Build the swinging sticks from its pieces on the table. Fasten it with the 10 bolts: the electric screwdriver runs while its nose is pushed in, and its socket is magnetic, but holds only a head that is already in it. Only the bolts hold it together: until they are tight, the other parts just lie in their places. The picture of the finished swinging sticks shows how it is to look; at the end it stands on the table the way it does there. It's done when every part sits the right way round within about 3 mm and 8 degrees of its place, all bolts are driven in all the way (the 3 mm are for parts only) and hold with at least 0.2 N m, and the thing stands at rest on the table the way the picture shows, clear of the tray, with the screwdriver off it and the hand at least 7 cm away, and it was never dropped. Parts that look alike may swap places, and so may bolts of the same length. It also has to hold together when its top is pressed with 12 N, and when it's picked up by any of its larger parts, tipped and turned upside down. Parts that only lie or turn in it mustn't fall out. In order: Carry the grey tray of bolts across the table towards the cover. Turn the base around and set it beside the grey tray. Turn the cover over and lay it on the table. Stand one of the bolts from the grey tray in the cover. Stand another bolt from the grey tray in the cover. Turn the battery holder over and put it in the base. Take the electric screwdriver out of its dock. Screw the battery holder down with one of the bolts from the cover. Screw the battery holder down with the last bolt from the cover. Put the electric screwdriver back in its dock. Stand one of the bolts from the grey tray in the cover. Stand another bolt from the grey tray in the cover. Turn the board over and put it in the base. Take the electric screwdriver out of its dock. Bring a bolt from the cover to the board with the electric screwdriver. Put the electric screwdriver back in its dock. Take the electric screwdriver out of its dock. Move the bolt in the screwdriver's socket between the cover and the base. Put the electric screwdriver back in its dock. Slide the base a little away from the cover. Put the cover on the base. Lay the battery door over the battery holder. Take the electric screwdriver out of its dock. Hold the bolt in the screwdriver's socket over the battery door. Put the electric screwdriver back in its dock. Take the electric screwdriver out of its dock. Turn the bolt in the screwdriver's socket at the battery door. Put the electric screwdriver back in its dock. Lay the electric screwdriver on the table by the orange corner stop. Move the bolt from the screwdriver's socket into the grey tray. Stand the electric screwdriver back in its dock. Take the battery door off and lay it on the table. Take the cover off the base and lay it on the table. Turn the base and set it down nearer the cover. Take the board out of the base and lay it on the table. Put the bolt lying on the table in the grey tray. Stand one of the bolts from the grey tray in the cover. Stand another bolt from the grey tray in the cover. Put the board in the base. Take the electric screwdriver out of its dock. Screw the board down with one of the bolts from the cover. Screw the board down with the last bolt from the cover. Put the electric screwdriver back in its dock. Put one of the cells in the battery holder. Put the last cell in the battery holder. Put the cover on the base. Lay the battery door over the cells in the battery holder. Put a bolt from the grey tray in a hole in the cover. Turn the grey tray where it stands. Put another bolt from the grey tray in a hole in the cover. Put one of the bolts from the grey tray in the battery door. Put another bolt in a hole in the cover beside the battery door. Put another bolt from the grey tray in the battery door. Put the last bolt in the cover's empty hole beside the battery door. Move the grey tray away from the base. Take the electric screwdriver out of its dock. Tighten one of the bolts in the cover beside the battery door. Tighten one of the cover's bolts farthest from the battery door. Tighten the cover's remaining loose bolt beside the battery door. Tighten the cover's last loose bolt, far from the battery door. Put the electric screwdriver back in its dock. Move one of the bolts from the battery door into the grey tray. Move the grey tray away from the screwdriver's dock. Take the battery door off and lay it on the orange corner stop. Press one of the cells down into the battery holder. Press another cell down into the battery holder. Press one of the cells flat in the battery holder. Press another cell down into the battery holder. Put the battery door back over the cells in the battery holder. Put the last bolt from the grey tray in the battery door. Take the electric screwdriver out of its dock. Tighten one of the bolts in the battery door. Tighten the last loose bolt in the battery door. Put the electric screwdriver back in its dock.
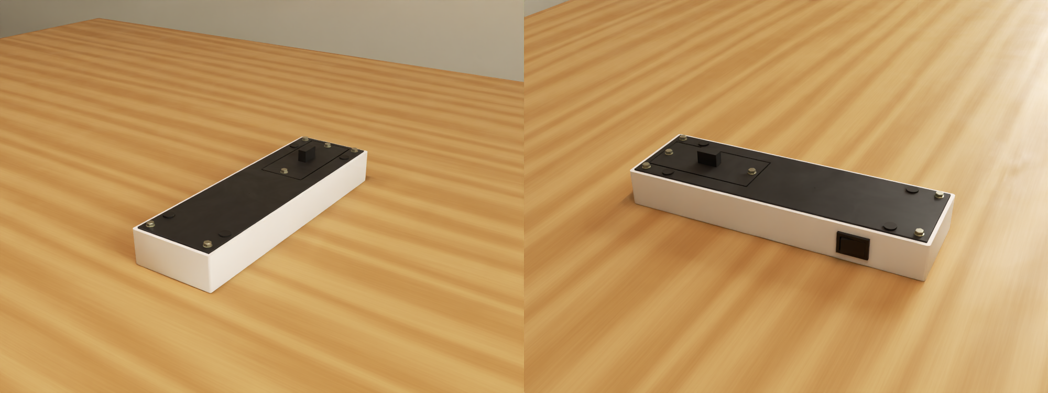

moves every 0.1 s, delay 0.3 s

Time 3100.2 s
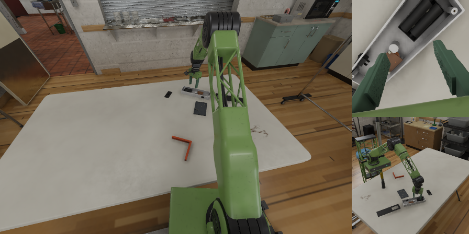C548 R538670496499600498445501583067e543539405 E502548

R518497495500528499500
R518497494500528499500
R517497493500528499504
R516499494499528499500
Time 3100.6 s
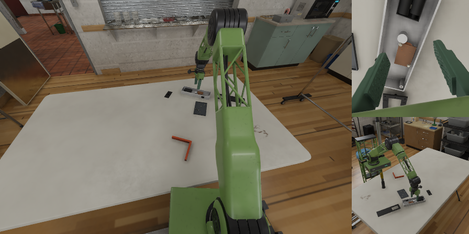C548 R546670494499600498486502599067e548536404 E502548

R517500495499528499500
R518499495500528499500
R517498494500528500500
R517498495500528500500
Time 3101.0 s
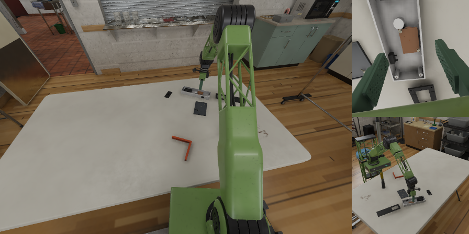C548 R553669491499600498529502596070e553534402 E502548

R518499495499528499500
R517499494499528499500
R517499494500528500504
R518499495500528500500
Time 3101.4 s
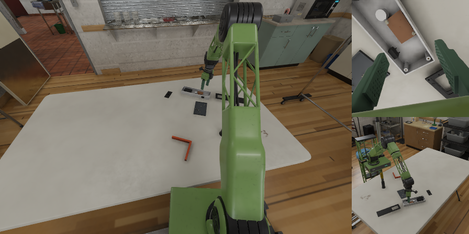C548 R561668489498600498567503574071e557532400 E502548

R518499496499528499500
R517500495499528499500
R518500495500528500500
R518499495500528500500
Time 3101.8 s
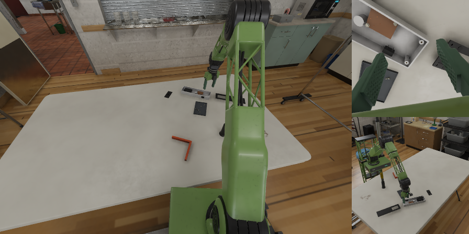C548 R569668487497600498592503538074e562530399 E502548

R517499495499528500500
R517497495499528500500
R518497495500528500504
R517497495500528499500
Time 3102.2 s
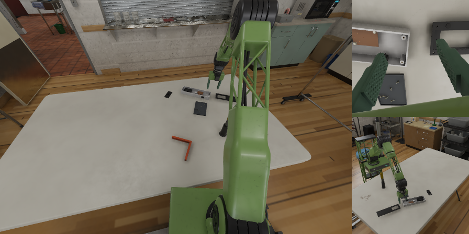C548 R577668485497600498600503495075e567529398 E502548

R516497496499528500500
R516498496499528500500
R518499496499528500505
R517499495500528500500
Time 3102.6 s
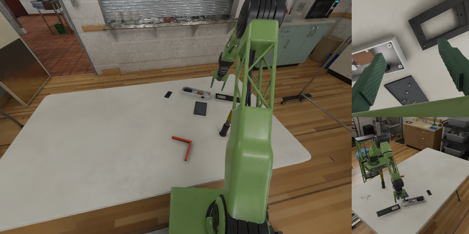C548 R584666483496600499588503453078e572527396 E502548

R517500494500528500500
R517500494499528500500
R518501495499528500500
R517500495499528500500
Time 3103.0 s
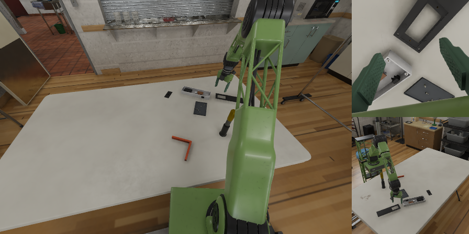C548 R592666481495600500559503420084e577527394 E502548

R516498494500528501500
R517499495500526501500
R516499495499524500500
R511499496499518500500
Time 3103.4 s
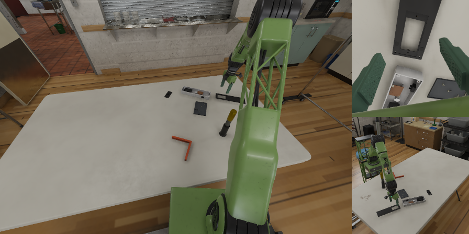C548 R600666478494600501519502402084e581526393 E502548

R507498497500512500500
R505499499500507500500
R502501500500503500500
hold
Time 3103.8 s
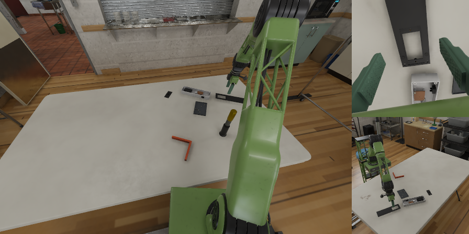C548 R607665476493600502484501401084e586525391 E502548

hold
hold
hold
hold
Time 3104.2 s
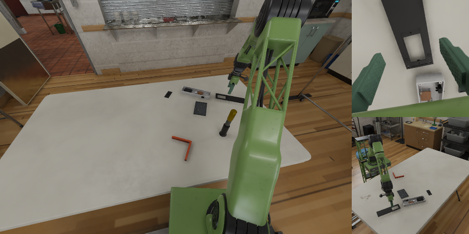C548 R608665476493600503477501403084e586525391 E502548

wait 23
R504507499
R508516497499500500500
R512523496
R514525495
R513523496
R509520498499500501500
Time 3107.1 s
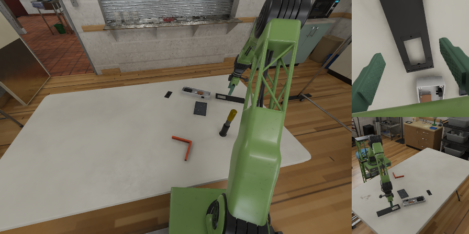C548 R610669475493600502477500403084e588527392 E502548

R505516500
R502512500
R500510500
R500509500
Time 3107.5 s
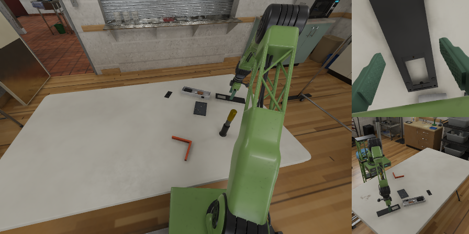C548 R615679474493600501477499403084e593533395 E502548

R500507499
R501505499
hold
hold
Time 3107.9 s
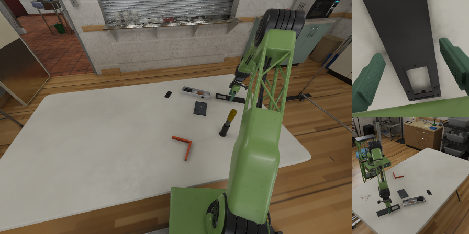C548 R615684474493600501477499403084e594536397 E502548

R500499500500500500478
R500500500
hold
hold
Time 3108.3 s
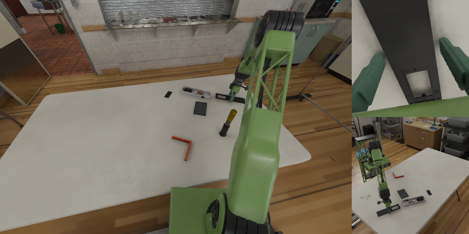C548 R616685474493600501477499403084e594537397 E502548

hold
hold
hold
hold
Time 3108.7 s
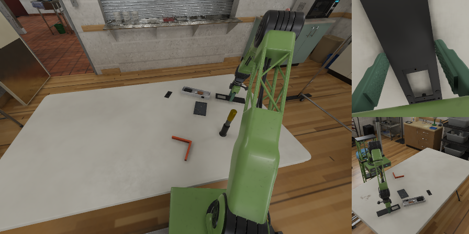C548 R616685474493600501477499403070e594537397 E502548

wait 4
R500494500
R499482500
R493475500
R482476501500500499500
R468484502500501499500
R456492501500502499500
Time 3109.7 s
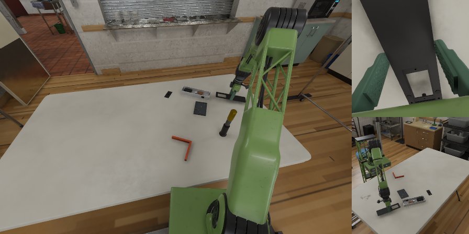C548 R615680474493600501477499403070e593535396 E502548

R449498502499503499500
R447499502499503499500
R447499502500502499500
R447500503500502500500
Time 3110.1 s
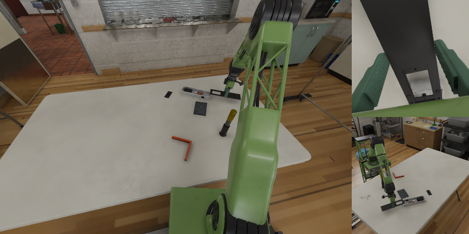C548 R599674474494600501475499403070e584529394 E502548

R447501503500502500500
R449501501500502499500
R449500500500503499500
R449500501
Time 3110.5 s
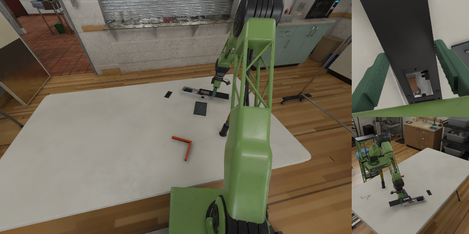C548 R575674475495600501471499404070e568527395 E502548

R451500502499502499500
R456500501499502499500
R465499500500502500500
R477498500
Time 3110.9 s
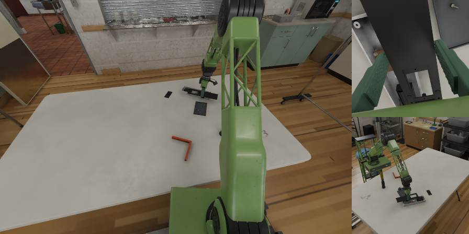C548 R553674476497600501468499405070e553526396 E502548

R486499501500501500500
R494500501
R498500500
hold
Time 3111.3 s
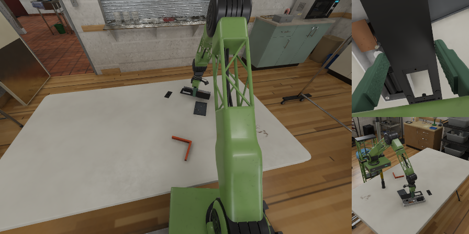C548 R539674476497600500466499406070e543526396 E502548

hold
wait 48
R501500506
R505500518499500502500
R508501528498500504500
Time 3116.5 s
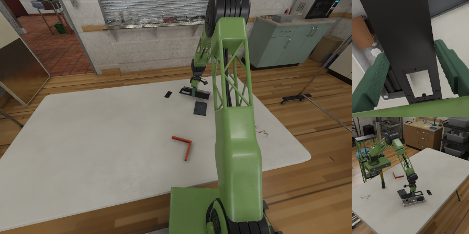C548 R538674476497600500465499406070e542526396 E502548

R510501532498500504500
R508502527499500503500
R505505516
R502505506500500501500
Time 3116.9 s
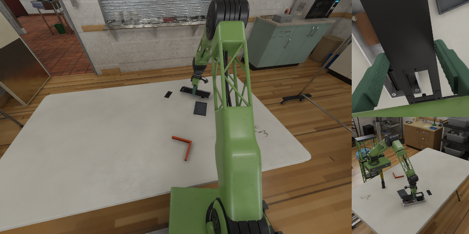C548 R540674483495600498465496406070e544531400 E502548

R501503502
R501501500
hold
hold
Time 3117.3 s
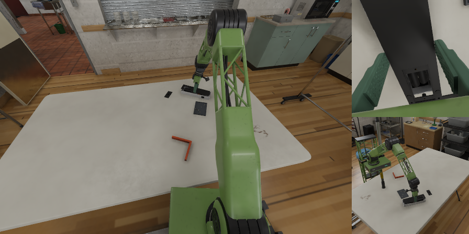C548 R542676491491600497465494406070e547537405 E502548

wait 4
R500501500
R501503499
hold
R501501500
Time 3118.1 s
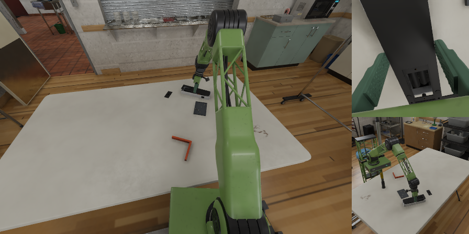C548 R542676491491600497465494406070e547537405 E502548

R502500501
R503501501
R502500500501500499500
R501500500
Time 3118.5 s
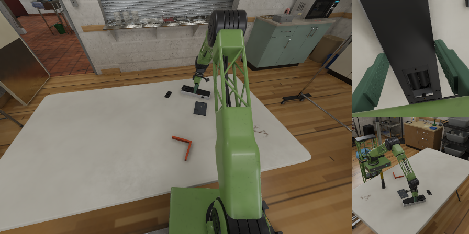C548 R543677491491600497465494406070e548538405 E502548

R501500500502500499500
R501501500502500499500
R500500499502500499500
R500501500502500499500
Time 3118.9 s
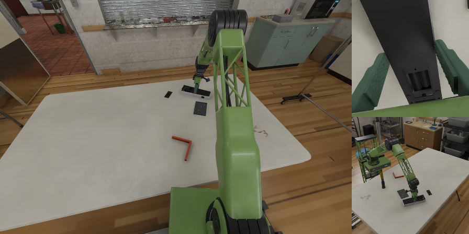C548 R544677491492600498465496406070e548538405 E502548

R500501499501500499500
R500500499500500499500
R500501499500500499500
R500502498500500499500
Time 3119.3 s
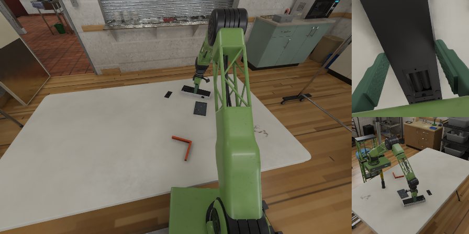C548 R544678491494600501465499406070e547536404 E502548

hold
R499500500499500499500
R500500501
R501501502
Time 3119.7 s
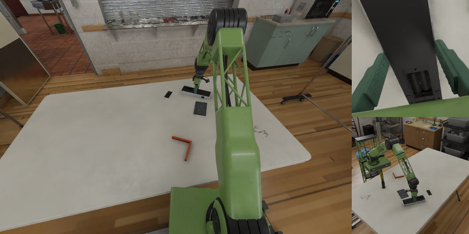C548 R544678490495600501465499406070e547536404 E502548

R501500502
R500500502500500499500
R500500500
R500500498
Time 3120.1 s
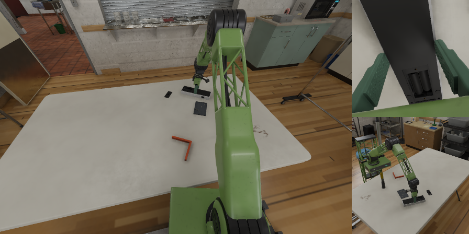C548 R544679491496600500465499406070e546537405 E502548

R499500498
R499500499
hold
R500500500
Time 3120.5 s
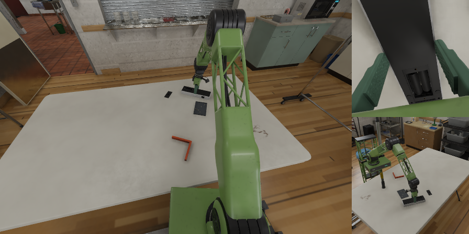C548 R544679490497600500465499406070e546537405 E502548

R500500501500500499500
hold
R500500500
hold
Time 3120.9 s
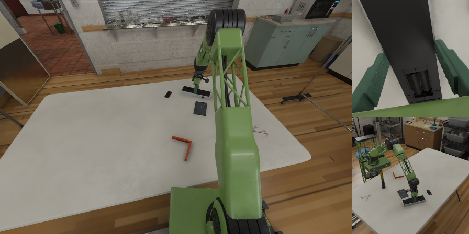C548 R544679490497600500465499406070e546537404 E502548

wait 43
R500500500500500500514
R500500500500500500506
hold
hold
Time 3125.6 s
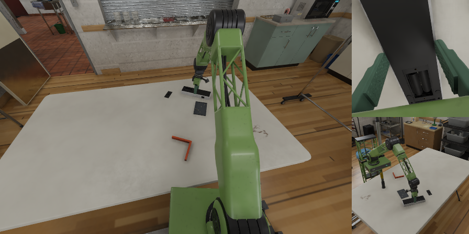C548 R544679490498600500465500406070e546537405 E502548

R500495500
R500485500
R496477499500497500500
R488476498500492500500
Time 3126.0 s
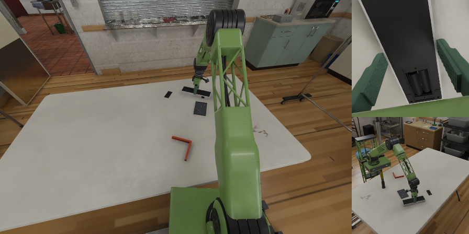C548 R544679490498600500465500406076e546537405 E502548

R478483498500486500500
R469491496500479500500
R465498495499475500483
R463501494500474500500
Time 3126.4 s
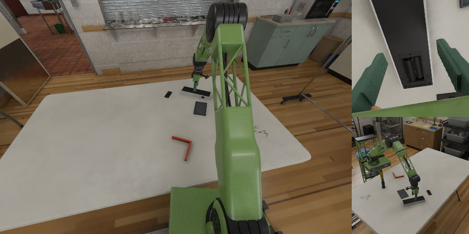C548 R540669490498600501474500404076e544532401 E502548

R464501494500474501482
R462500493500474501500
R462501494500474500493
R461501495500474500500
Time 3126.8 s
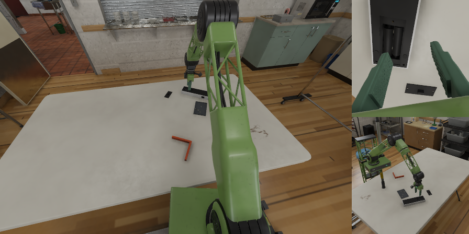C548 R524668488498600500512500401054e535530399 E502548

R462501495500475500493
R463501494500475500500
R463500494500474500494
R463500494500474500500
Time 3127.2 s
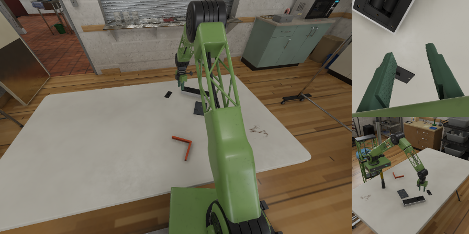C548 R507669485498600499550500413040e525530398 E502548

R464500494500475501492
R467500495500477501500
R473500497500482500500
R480500498500487500500
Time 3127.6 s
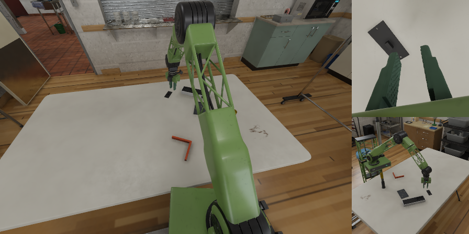C548 R490669482499600499580500440026e515531396 E502548

R489500499500492500500
R495500500500496500500
hold
hold
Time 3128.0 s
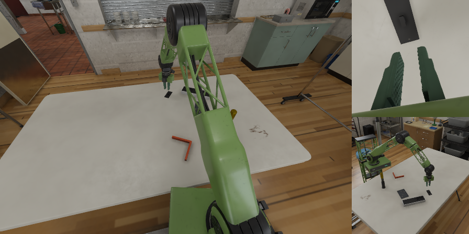C548 R480669481499600499593500462022e507532395 E502548

hold
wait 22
R501507504
R503516509
R505523513
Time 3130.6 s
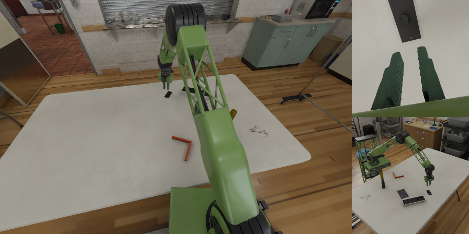C548 R479669481499600499593500464022e506532395 E502548

R507525516500499500500
R506524515
R504521511500500500500
R502514505
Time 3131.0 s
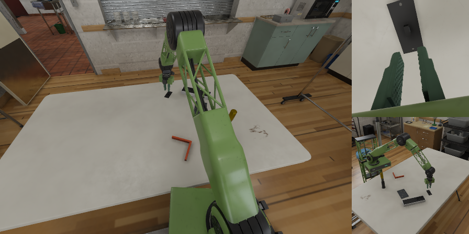C548 R480676485499600499593500464022e507537398 E502548

R501512502
R500510501
R500508500
R500506499
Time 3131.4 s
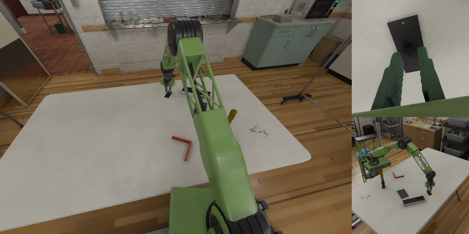C548 R482684489499600498594500465022e507545404 E502548

R501504499
R501503500
R500501500
R499500500500500500478
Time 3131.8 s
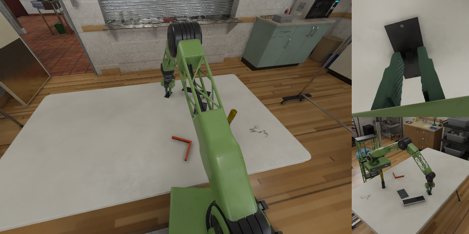C548 R482688489499600499594500465022e507548405 E502548

R500500500
hold
hold
hold
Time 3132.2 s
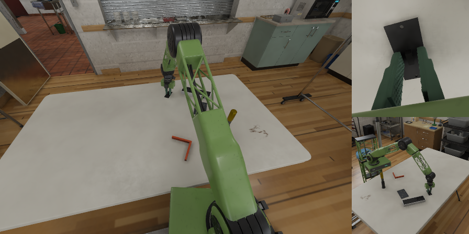C548 R482688489499600499594500465015e507548405 E502548

hold
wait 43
R500494500
R500483500
R503475500500503500500
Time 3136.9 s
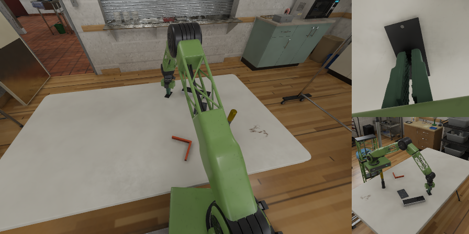C548 R482688489499600499594500465007e507548405 E502548

R507475501500508500500
R512482503499514500500
R516492504500520500500
R519499504500525500500
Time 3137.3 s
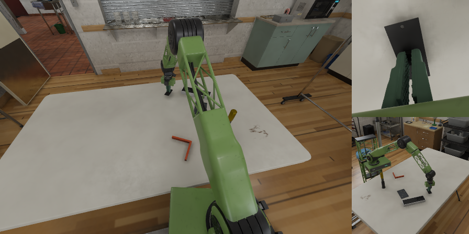C548 R483680489499600499592500461007e508544403 E502548

R520500503500526500500
R520500502500526500500
R520500501500526500500
R520500502500526500500
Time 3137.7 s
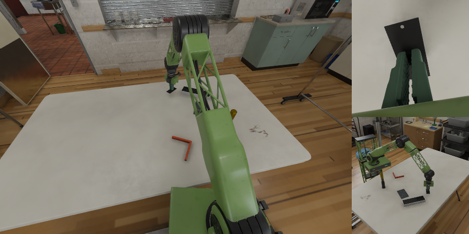C548 R491677491498600498575500433007e512541403 E502548

R521500502500526500500
R521499501500526499500
R521500501500526499500
R522500502500526500500
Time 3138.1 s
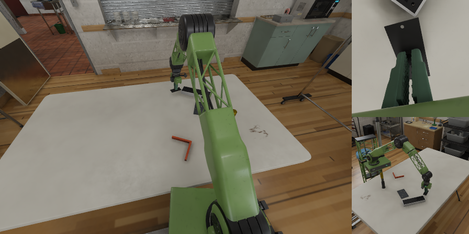C548 R500677492497600499542500409007e518540403 E502548

R523499502501526500500
R521498502501525500500
R519499501500522500500
R516500501500518500500
